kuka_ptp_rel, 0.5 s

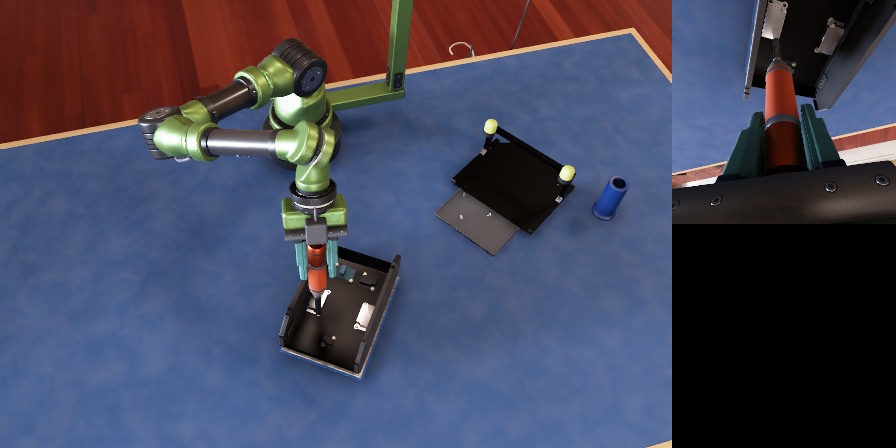R joints 63 82 116 110 -135 126 11, 432 -69 188, 35 -6 -94, 16 99 -1, 34. Camera 962 -178 1086, -55 15 -82, 26 97 0

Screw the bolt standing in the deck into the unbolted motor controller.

PTP_REL {A1 0.21, A2 0.43, A3 -0.37, A4 0.29, A5 -0.15, A6 -0.44, A7 0.19}
GRIP(0.3)
